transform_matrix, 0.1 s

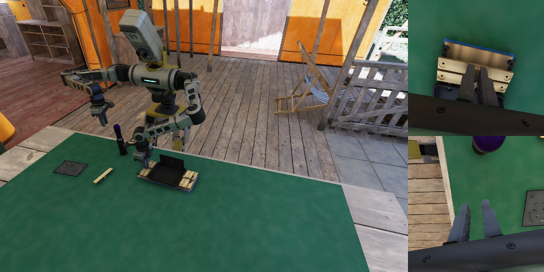R 331 -200 191, 0 0 -100, 97 23 0, 19. L 434 103 42, 1 0 -100, -100 3 -1, 7. Base. Camera 1143 638 852, -78 -23 -59, -30 95 2
right matrix: -0.229 0.973 -0.005 0.331 0.973 0.229 0.000 -0.200 0.001 -0.004 -1.000 0.191; gripper: 0.019
left matrix: -0.028 -1.000 0.009 0.434 -1.000 0.028 0.004 0.103 -0.005 -0.009 -1.000 0.042; gripper: 0.007
base: 0.000 0.000 0.000

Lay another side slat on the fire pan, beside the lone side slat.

right matrix: -0.229 0.973 -0.005 0.331 0.973 0.229 -0.001 -0.200 0.001 -0.005 -1.000 0.191
left matrix: -0.029 -1.000 0.010 0.434 -1.000 0.029 0.004 0.103 -0.005 -0.010 -1.000 0.041; gripper: 0.022
